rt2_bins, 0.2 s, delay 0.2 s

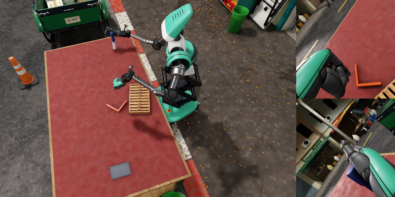R 693 -380 199, 70 70 11, 70 -71 9, 0, tips 64 96 80, 23 80 104, 5 84 111, -13 78 105, -32 68 91. L 542 350 261, 0 -1 -100, -97 26 0, 0, tips 21 -44 80, 17 -47 124, 6 -43 74, -9 -40 66, -23 -39 60. Base. Camera 344 1369 1579, -1 -56 -83, -100 5 -2

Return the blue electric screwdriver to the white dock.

0 134 108 129 128 128 128 255 128 128 128 128 128 128 128 128 128 128 128 128 128 128 128 128 128 128 128 128 128 255 128 128 128 128 128 128 128 128 128 128 128 128 128 128 128 128 128 128
